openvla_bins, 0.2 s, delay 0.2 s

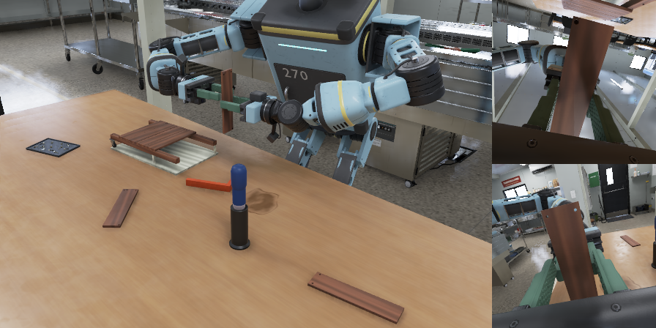R -66 -199 1267, 81 26 -52, -58 36 -73, 50. L -44 -173 1263, -81 -25 53, -58 36 -73, 42. Base. Camera 619, 0 -90 -44

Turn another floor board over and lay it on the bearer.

129 127 126 128 128 128 117 128 128 128 128 128 128 81 128 128 128
